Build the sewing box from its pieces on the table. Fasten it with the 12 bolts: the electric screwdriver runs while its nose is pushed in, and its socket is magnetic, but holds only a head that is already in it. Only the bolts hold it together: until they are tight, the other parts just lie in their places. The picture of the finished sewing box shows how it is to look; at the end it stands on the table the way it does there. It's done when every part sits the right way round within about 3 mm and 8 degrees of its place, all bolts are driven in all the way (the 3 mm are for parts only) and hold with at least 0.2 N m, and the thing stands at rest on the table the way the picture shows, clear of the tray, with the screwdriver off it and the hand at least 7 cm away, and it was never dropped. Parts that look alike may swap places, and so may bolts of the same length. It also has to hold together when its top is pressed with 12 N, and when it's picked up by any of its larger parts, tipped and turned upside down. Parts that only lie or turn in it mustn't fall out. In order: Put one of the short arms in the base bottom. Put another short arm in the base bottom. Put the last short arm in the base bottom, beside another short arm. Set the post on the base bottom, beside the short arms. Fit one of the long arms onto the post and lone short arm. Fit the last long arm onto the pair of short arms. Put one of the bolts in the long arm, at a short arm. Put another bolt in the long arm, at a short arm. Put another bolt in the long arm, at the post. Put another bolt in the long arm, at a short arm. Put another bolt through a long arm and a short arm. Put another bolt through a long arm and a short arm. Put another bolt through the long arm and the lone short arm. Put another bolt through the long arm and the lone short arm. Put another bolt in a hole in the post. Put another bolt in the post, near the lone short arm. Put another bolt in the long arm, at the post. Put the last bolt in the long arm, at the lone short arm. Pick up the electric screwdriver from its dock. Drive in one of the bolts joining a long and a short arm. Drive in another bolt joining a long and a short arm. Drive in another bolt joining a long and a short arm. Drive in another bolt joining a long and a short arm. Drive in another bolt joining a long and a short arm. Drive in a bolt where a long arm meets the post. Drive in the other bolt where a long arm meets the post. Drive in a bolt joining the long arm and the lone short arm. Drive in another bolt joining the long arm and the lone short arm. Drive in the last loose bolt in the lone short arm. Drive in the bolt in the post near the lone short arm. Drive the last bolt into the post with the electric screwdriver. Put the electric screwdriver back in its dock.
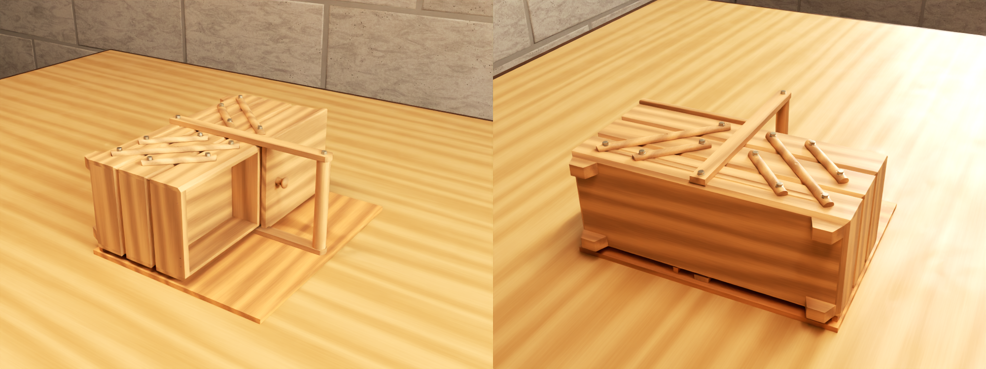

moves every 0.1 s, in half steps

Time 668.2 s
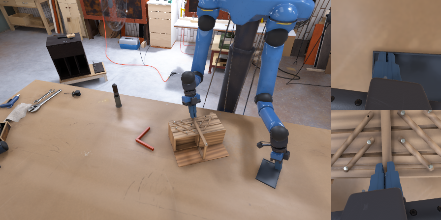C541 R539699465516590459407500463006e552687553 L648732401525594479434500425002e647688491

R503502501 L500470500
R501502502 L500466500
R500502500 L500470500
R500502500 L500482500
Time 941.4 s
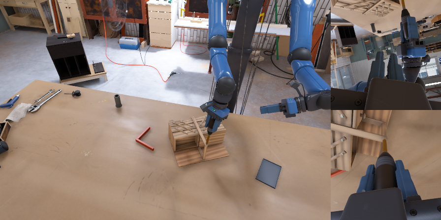C541 R552672417485598489564501423033e566606503 L605646420416547527452460422010e666615482

hold
hold
R500508500
hold
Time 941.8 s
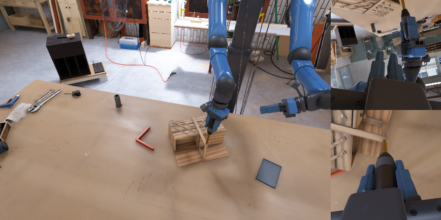C541 R552672417485598489564501423033e566606502 L605646420416547527452460422010e666615482

R500508500
hold
R499508498
hold
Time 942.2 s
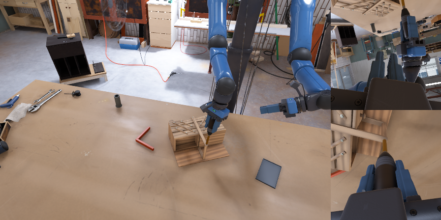C541 R552673417485598489564501423033e566606502 L605646420416547527452460422010e666615482

hold
hold
hold
R500506500
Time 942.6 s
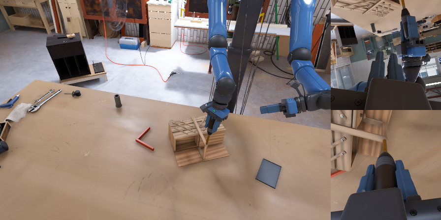C541 R552673417485598489564501423033e566606502 L605646420416547527452460422010e666615482

hold
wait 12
R497506499499500498500
hold
R497508499501500497500
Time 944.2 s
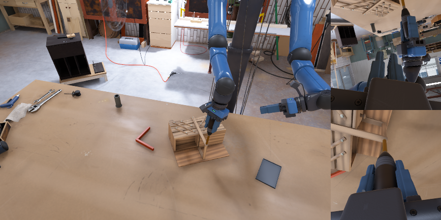C541 R552673417486598490564501423033e566605502 L605646420416547527452460422010e666615482

R497508499501500497500
hold
R497508499501500497500
hold
